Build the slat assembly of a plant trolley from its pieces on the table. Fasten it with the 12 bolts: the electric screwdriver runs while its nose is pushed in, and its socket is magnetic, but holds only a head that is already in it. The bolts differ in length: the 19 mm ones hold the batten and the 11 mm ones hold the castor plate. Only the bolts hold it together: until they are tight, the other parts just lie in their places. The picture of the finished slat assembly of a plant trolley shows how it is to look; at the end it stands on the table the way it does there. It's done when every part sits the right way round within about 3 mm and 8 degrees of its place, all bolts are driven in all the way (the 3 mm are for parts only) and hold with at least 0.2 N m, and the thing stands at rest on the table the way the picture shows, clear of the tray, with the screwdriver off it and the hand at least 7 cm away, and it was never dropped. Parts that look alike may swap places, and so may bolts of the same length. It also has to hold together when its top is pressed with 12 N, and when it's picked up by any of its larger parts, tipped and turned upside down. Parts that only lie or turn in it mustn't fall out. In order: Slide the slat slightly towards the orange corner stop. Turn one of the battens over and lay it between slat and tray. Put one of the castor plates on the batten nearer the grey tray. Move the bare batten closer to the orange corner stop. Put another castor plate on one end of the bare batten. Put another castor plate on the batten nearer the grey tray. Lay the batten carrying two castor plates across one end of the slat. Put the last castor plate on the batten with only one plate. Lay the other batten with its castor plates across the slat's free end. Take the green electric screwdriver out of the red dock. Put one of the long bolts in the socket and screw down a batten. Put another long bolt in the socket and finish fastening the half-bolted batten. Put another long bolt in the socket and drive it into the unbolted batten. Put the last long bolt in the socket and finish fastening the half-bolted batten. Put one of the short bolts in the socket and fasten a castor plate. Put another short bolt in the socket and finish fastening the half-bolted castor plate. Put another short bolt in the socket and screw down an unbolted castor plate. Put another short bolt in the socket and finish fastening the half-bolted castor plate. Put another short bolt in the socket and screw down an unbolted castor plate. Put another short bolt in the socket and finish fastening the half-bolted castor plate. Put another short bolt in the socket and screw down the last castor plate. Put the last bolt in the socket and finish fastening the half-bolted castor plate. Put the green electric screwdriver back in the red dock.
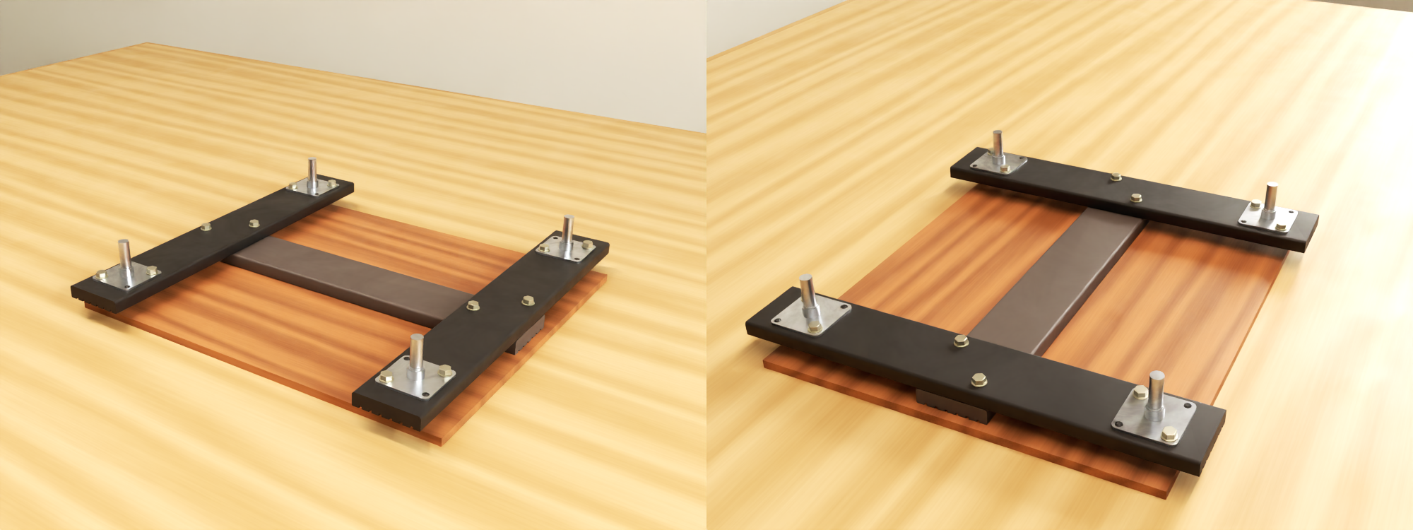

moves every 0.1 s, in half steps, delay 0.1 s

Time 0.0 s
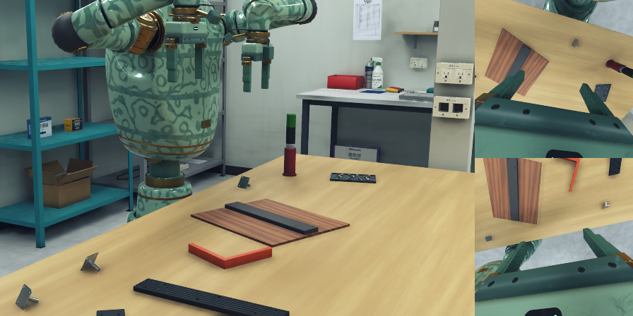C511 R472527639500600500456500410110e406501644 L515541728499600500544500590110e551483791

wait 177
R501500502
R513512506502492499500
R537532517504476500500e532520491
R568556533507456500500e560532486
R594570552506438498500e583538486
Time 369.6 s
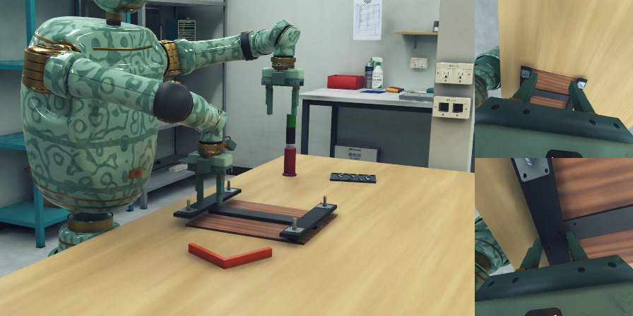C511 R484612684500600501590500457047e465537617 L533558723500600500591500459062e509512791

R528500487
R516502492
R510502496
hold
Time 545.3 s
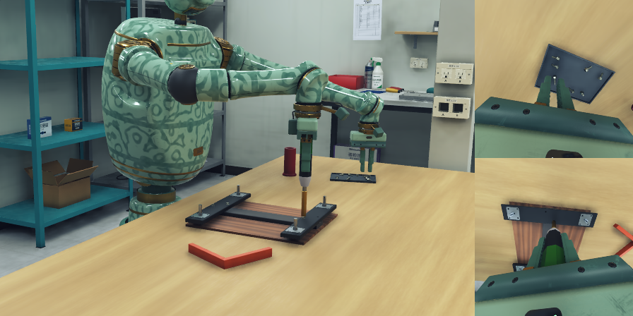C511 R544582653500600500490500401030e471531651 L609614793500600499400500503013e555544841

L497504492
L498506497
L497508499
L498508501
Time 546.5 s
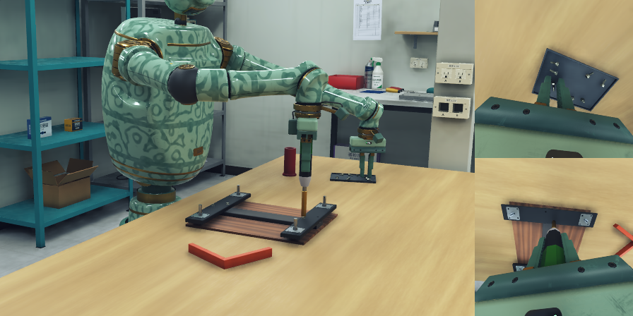C511 R544582653500600500490500401030e471531651 L608618792500600500400500503013e555546839

hold
L498500501500500500497
hold
L498500501
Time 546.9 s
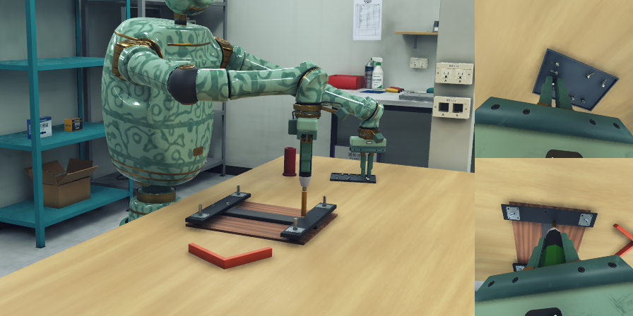C511 R544582653500600500490500401030e471531651 L609617792500600500400500502008e555546838

hold
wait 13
L498496501
L498490501
L494486499500508500496
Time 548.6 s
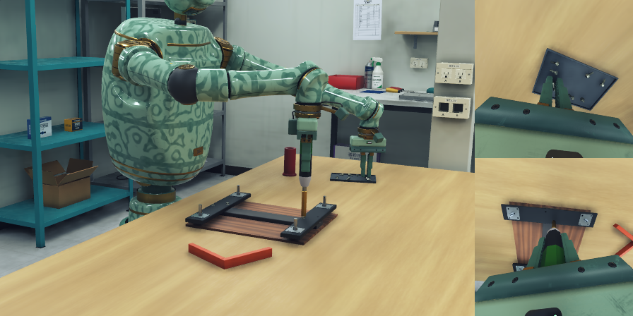C511 R544582653500600500490500401030e471531651 L608617792500600500400500503008e555546838

L492488498500518500500
L482490495497532499500
L501500502500496500500
L508504505
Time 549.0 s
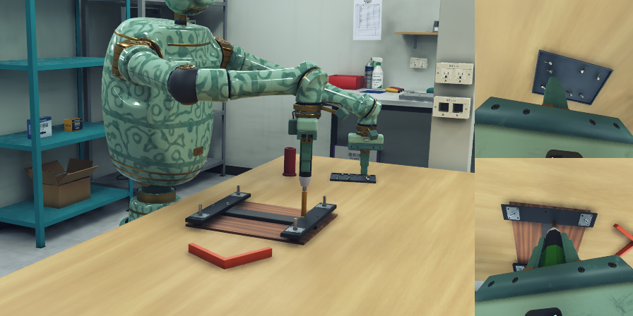C511 R544582653500600500490500401030e471531651 L607615791500600499401500515000e555545841

hold
hold
hold
hold
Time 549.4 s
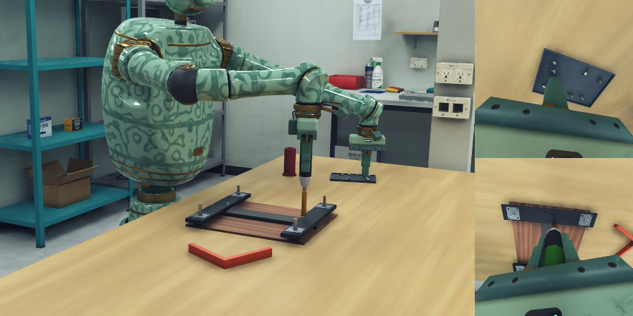C511 R544582653500600500490500401030e471531651 L608616792500600500400500507000e555546839

hold
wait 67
L498498501500500500513
L500496504500498500500
L502494511
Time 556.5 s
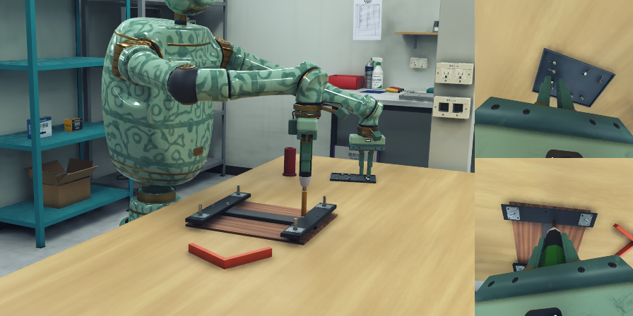C511 R544582653500600500490500401030e471531651 L608616792500600500400500507013e555546839

L503488519499496498500
L502486525499494498500
L502488522498494501500
L501492516498496501500
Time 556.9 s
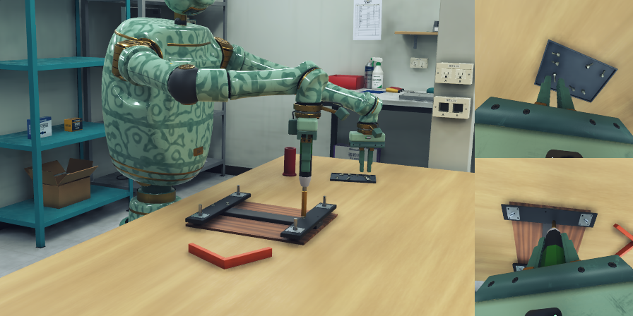C511 R544582653500600500490500401030e471531651 L609614796500600500400500503013e554545842

hold
hold
L498498501
hold
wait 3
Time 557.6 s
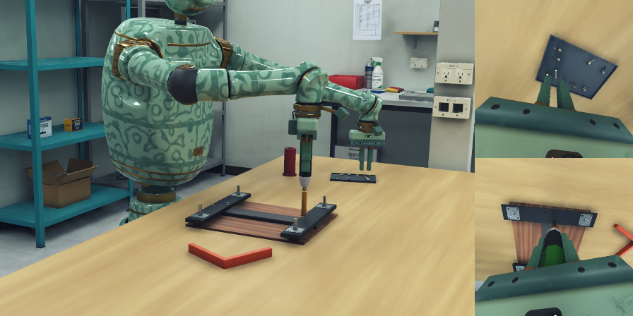C511 R544582653500600500490500401030e471531651 L609613797500600499400500502013e554544844

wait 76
L499500498
L498500494
L497502492
L498502489
L498502489500502500500
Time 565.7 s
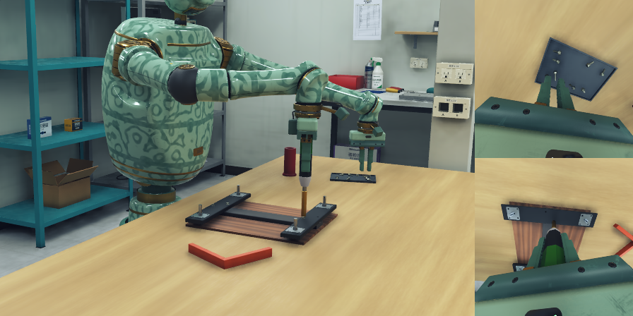C511 R544582653500600500490500401030e471531651 L609613796500600499400500502013e554544843

L498502489
L498502489
L498504489
L498502489500502500500
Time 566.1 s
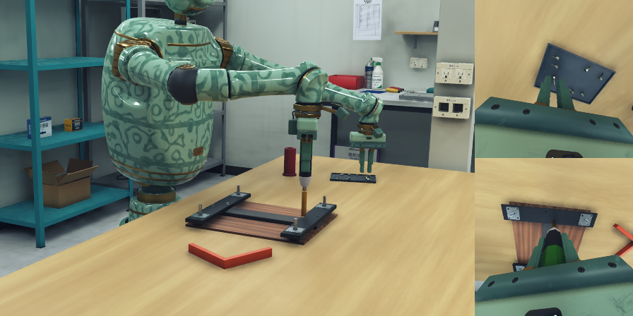C511 R544582653500600500490500401030e471531651 L608614794500600499400500503013e555545841

L497504492
L498506497
L499508498
L500506500
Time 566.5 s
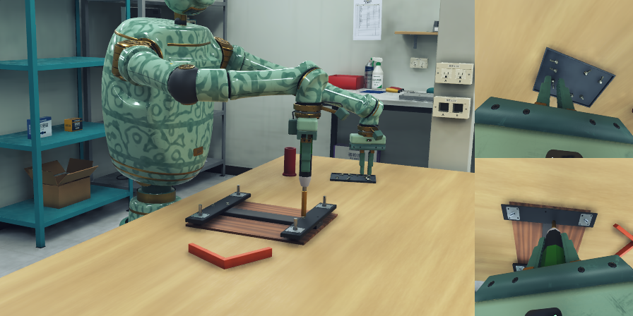C511 R544582653500600500490500401030e471531651 L608616792500600499400500504013e555546840

L500506500
L499508503
L499508503
L498506501
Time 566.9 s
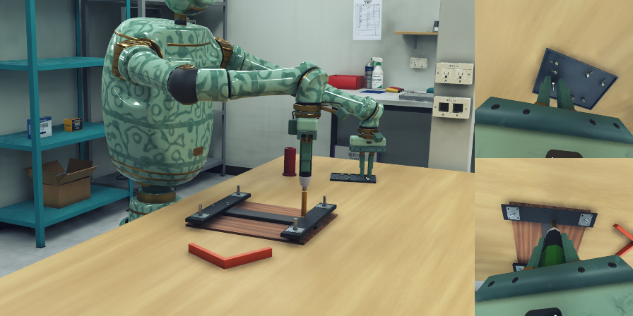C511 R544582653500600500490500401030e471531651 L608618792500600499400500504013e555546839

L497504499
hold
L498500501
L498498501500500500497
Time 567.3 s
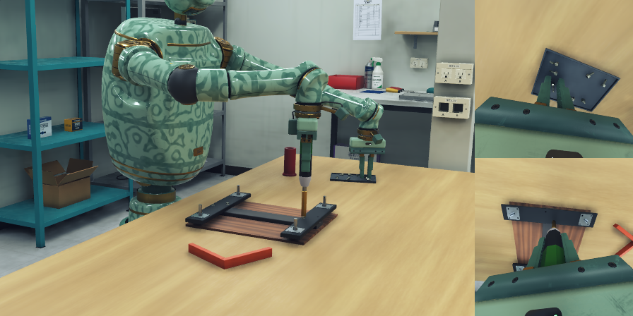C511 R544582653500600500490500401030e471531651 L608618792500600499400500504013e555547839

hold
L500498500500500500497
hold
hold
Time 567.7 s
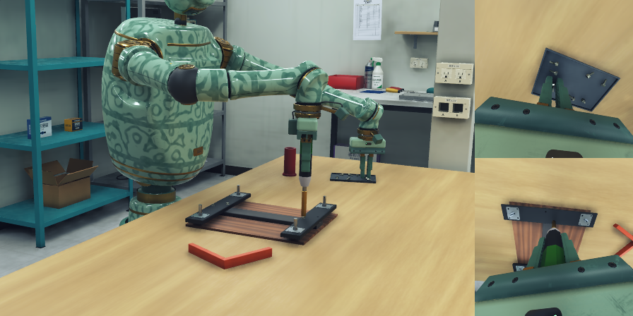C511 R544582653500600500490500401030e471531651 L608618792500600499400500504008e555547839

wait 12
L498496501
L498490501
L496486500499506498500
L490484499500516500500
L482488495500530500500
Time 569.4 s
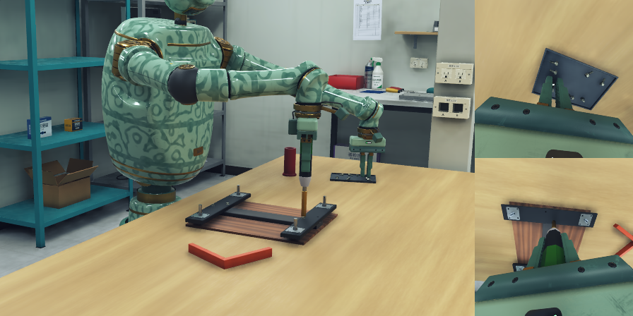C511 R544582653500600500490500401030e471531651 L608617792500600499400500505008e555546839

L476494492500544500500
L471500492500552500500
L470500493500554500500
L477504493500542500500
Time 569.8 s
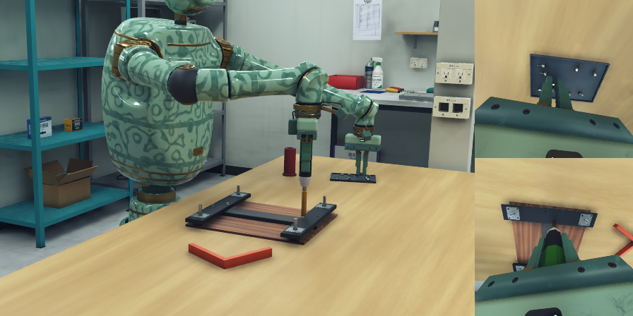C511 R544582653500600500490500401030e471531651 L604616791500600499406500533008e554546842

L486508497500526500500
L493510500500512500500
L496510500
L498508501
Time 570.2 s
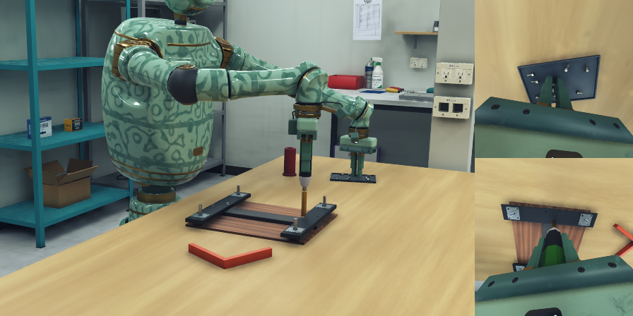C511 R544582653500600500490500401030e471531651 L600617790500600499415501553008e553548844

hold
hold
L500498500500500500508
hold
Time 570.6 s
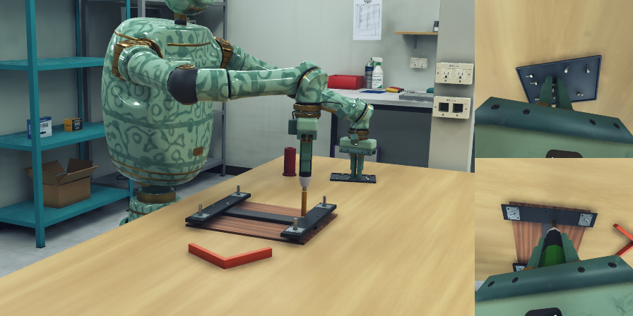C511 R544582653500600500490500401030e471531651 L600618790500600499415501553009e553548843

hold
hold
hold
L497500499
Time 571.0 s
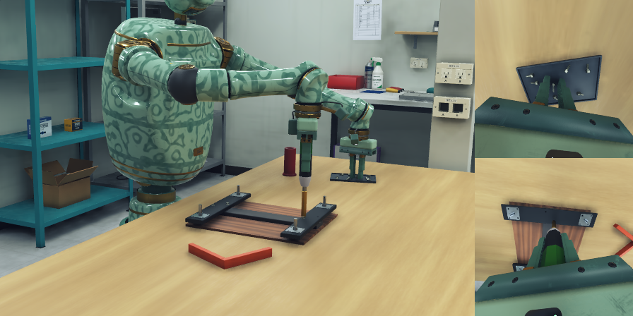C511 R544582653500600500490500401030e471531651 L601618790500600499415500553017e553548843

L497498499500500500497
L498492501
L498482501
L501478509500488500500
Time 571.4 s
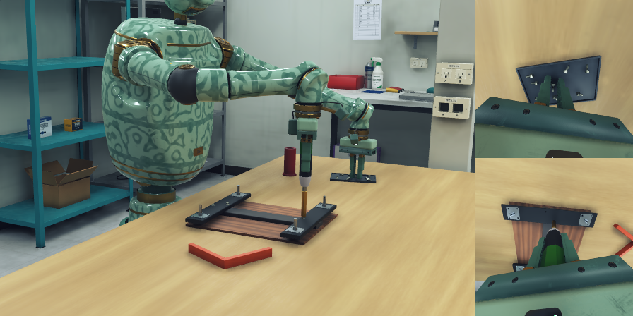C511 R544582653500600500490500401030e471531651 L600618789500600499415500553014e553548843

L506476520500472500500
L509482525500464500500
L508488524500466500503
L506496517500478500500
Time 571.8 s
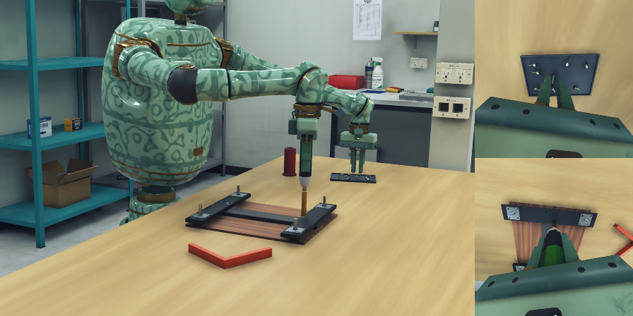C511 R544582653500600500490500401030e471531651 L601614792500600499409500542014e553546846

L503498508500490500500
L498498501500498500497
hold
hold
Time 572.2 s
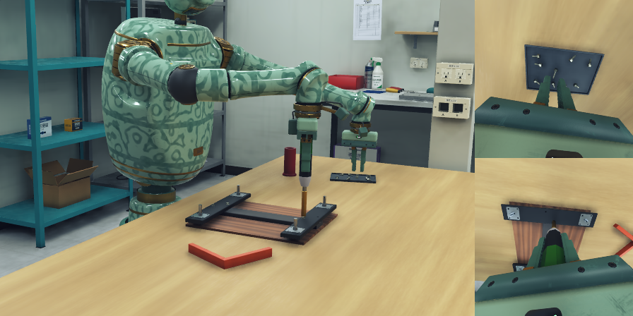C511 R544582653500600500490500401030e471531651 L602613795500600499404500529013e553545847

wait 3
L500500500500500500503
hold
L498498501500500500497
L498498501
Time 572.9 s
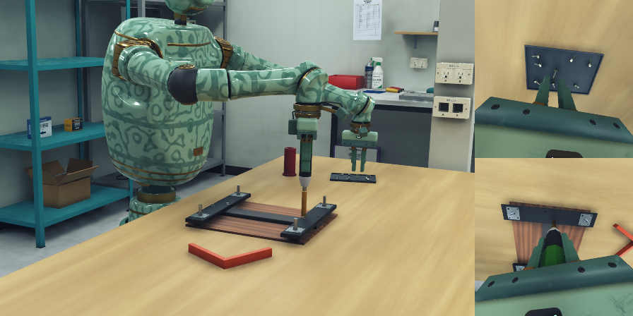C511 R544582653500600500490500401030e471531651 L602613794500600500404500529017e553545847

hold
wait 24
L497500499
L496504498500504500500
L498506497500506500500
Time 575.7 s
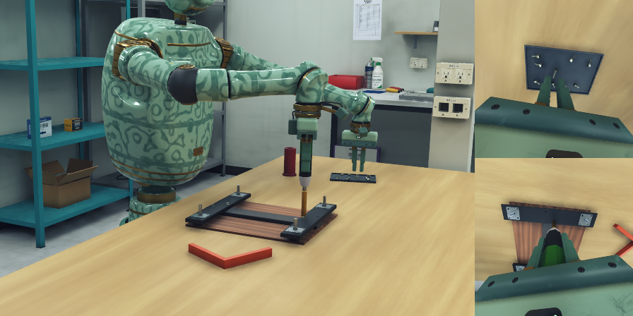C511 R544582653500600500490500401030e471531651 L602613794500600500404500529013e553545847

L499508498
L500510500
L498512501
L498510501
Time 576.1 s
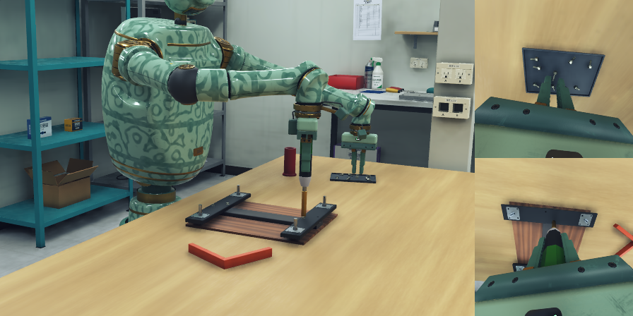C511 R544582653500600500490500401030e471531651 L602615794500600500405500532013e553546846

L498510501
L500510500
L500508500
L500506500
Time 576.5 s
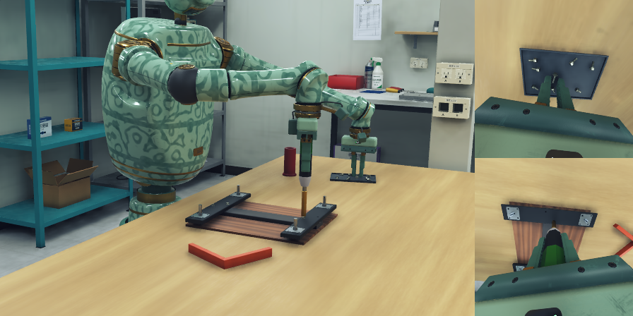C511 R544582653500600500490500401030e471531651 L602618794500600500405500532013e553547845

hold
hold
L498500501500500500495
hold
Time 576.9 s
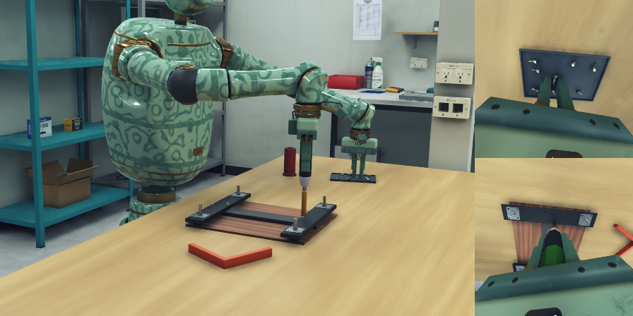C511 R544582653500600500490500401030e471531651 L602619794500600500405500532013e553548845

L498498501500500500497
hold
hold
hold
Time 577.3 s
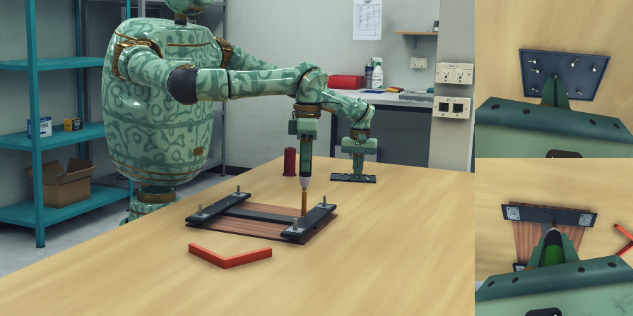C511 R544582653500600500490500401030e471531651 L602619794500600500405500532003e553548845

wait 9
R498492501 L498496501
R498484501 L497490499
R498468501 L496482498499506498500
R499452498 L494472494496514498500
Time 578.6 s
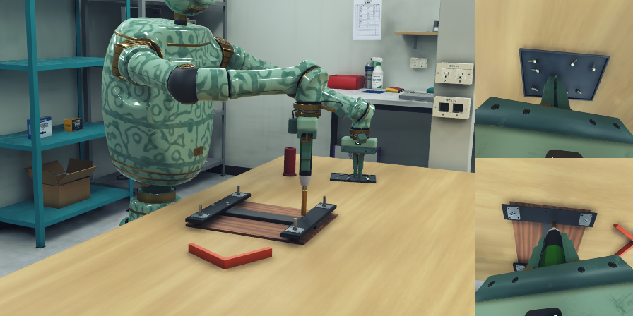C511 R544581653500600500490500401030e471530650 L602618794500600500405500532003e553547845

R500442504 L490470485494528494500
R502440518 L485474472491546489500
R504448540 L477484460489566483500
R505458561 L471490454489582479500
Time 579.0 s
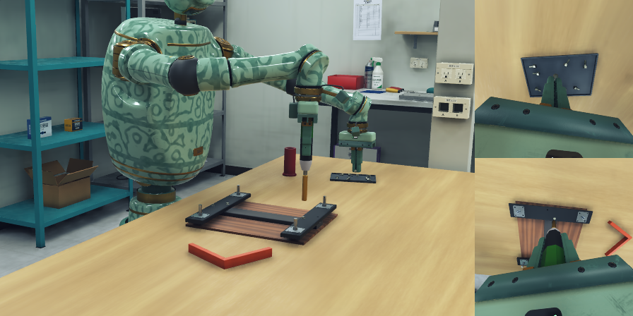C511 R544571654500600500490500401030e472524650 L600613790504600495414506550003e552546848

R508466580 L467492452490588476500
R512472594 L466492450492590472500e489506521
R513476600 L469492451493588467500
R513480603 L468492449495588465500
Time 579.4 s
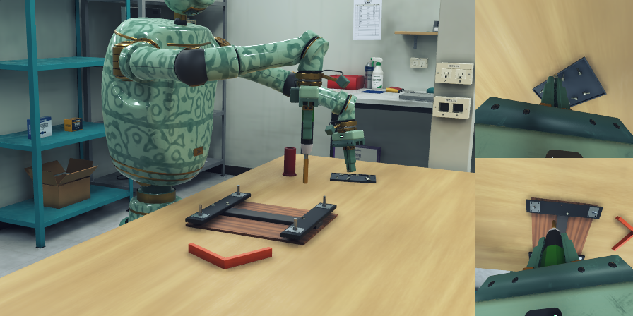C511 R546564669500600500490500401030e476519653 L594611780515597483460522589003e550548853

R513480603 L468494449498586463500
R512478601 L469492451502586458500
R513478600 L469492451503584453500
R513480600 L468492449505582452500
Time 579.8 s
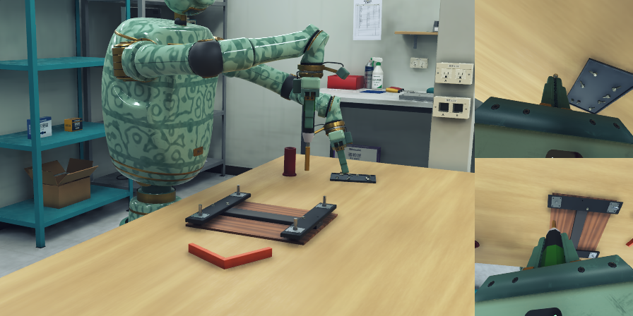C511 R549560690500600500490500401030e484515660 L588610770525591468526525593003e548550855

R511488592 L468492449509580450500
R508498573 L468490449511576446500
R505508549 L466490450513574442500e501506490
R502514525 L468490449515572441500
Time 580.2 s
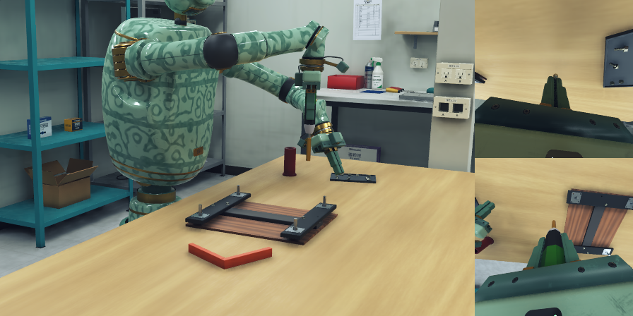C511 R552558709500600500490500401030e491511670 L581608759536582456578500562003e547553854

R499514510e505518504 L469488451518568439500
R499512503 L467488452521566435500
R500506500 L466488453521562432500
L466490453523560431500
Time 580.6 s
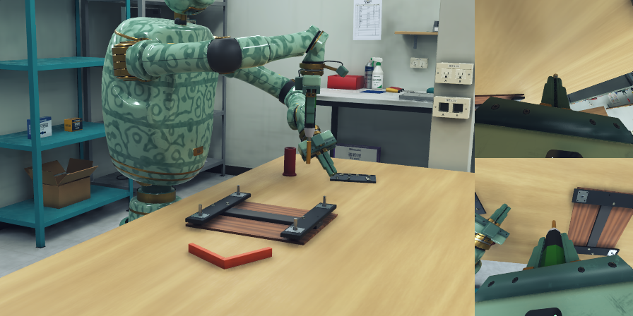C511 R552561712500600500490500401030e493514671 L575606749545570445588456515003e548555851

L466490450525558430500
L469488451525552427500
L469488451529548425500e511506458
L467486452529546423500
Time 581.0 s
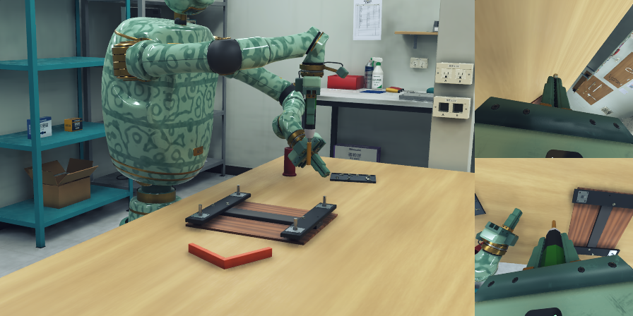C511 R552562712500600500490500401030e493515671 L568605739552556436553420473003e548557844

L467486452531542421500
L466488453533538420500
L466488453534534419500e507502436
L466488453533532418500
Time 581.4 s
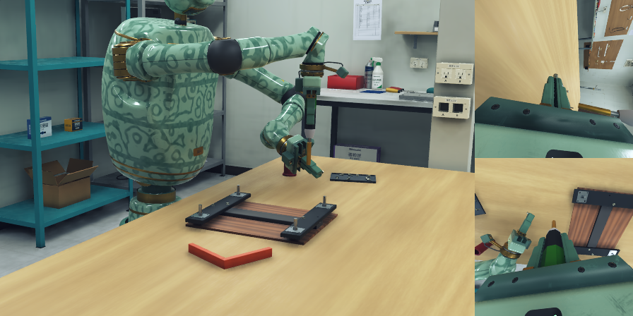C511 R552562712500600500490500401030e493515671 L561602729558540429492416446003e550559834

L466488453535526417500
L463488452535522417500
L465490456534518422500e496498427
L470490460532514428500
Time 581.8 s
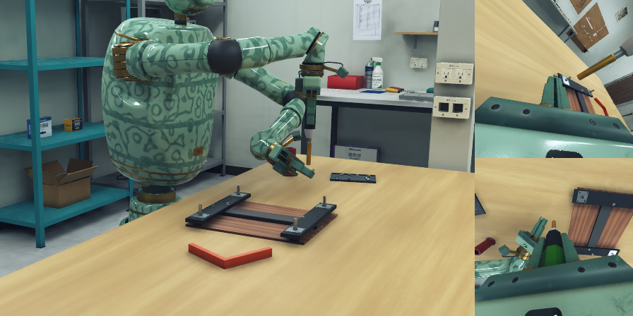C511 R552562712500600500490500401030e493515671 L554600719562521424438454436003e550559820

L478490469525508442500
L486492481516504462500
R498496501 L489496490509504480500
L495496496503502493500
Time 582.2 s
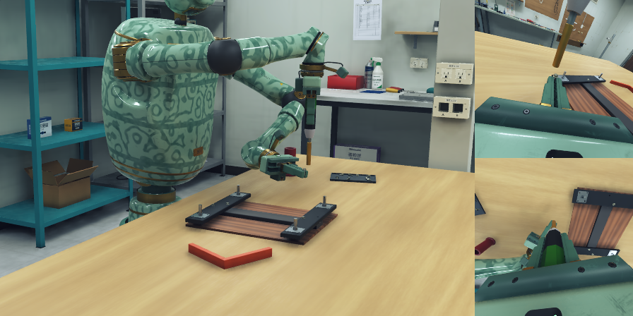C511 R552562712500600500490500401030e493515671 L550599712563508423423496437003e549559809

hold
L501500502500500500500
hold
hold
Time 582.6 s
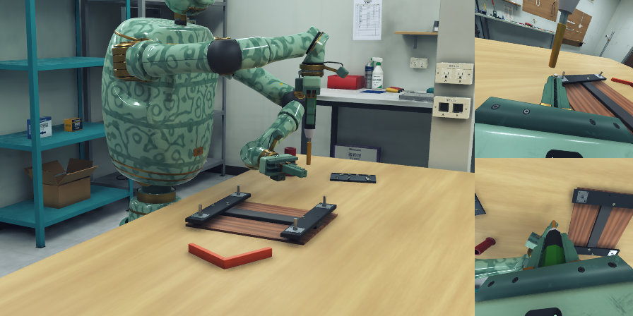C511 R552562712500600500490500401030e493515671 L549598712562508422422499437003e549559808

L498498501
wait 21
R491500501
R479504501
R478506502
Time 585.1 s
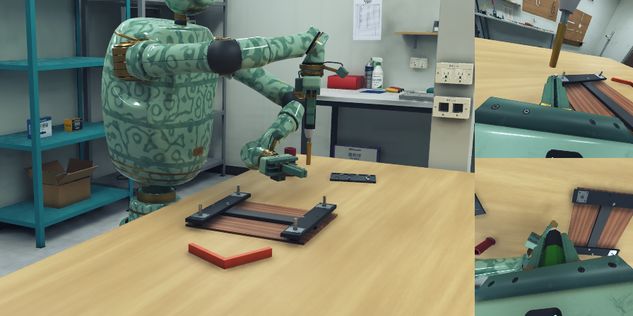C511 R552562712500600500490500401030e493515671 L549598712562508422422499438003e549559808

R487506501
R496506500
R497504499
R497504499
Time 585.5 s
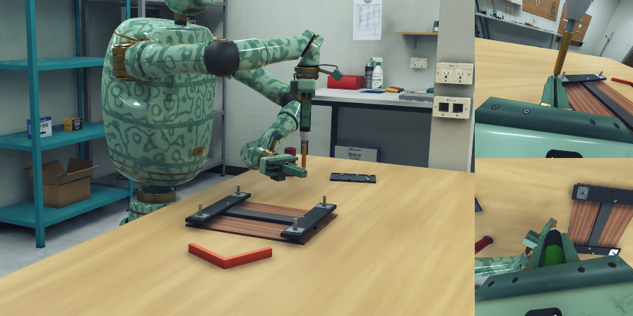C511 R549564712500600500490500401030e491516669 L549598712562508422422499438003e549559808

R498504501
R498504501
R498506501 L500494500499500498500
R498510501
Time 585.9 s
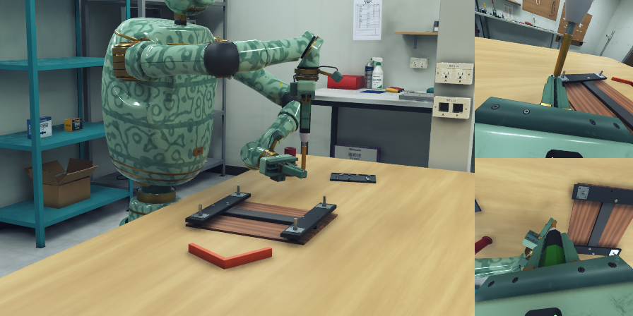C511 R549565712500600500490500401030e491516669 L549599712562508422422499437003e549559808

R498512501 L497494499
R498512501
R498510501
hold
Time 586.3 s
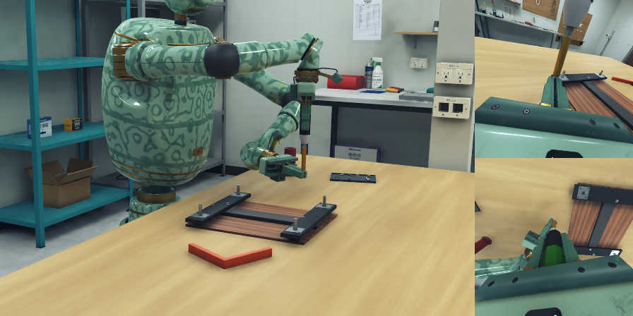C511 R549566712500600500490500401030e491517669 L549599712562508422422499438003e549559808

hold
R498504501
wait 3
R498502501
R498498501
R498494501
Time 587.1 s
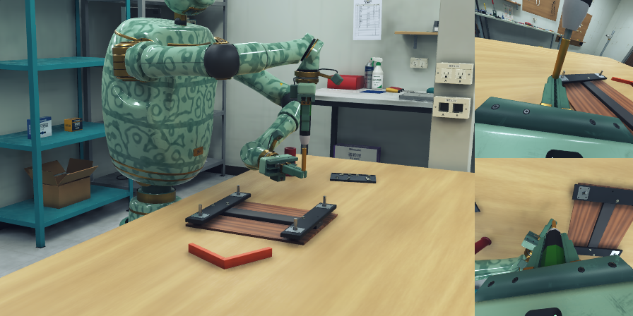C511 R549566712500600500490500401030e491517669 L549599712562508422422499437002e549559808

R498492501
hold
R498496501
R498496501
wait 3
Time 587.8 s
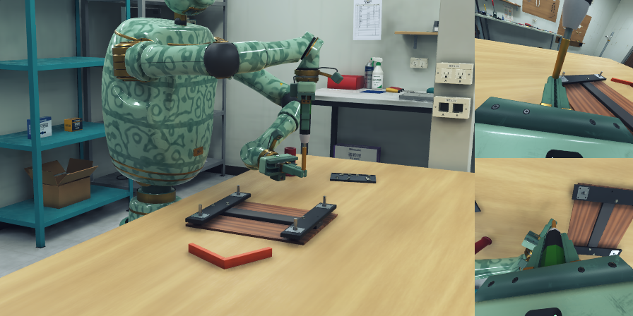C511 R549566712500600500490500401030e491517669 L549598712562507422422499438002e549559808

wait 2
R498494501
R498490501
R498486501
R500482500
R506482498 L500498500
R509484499
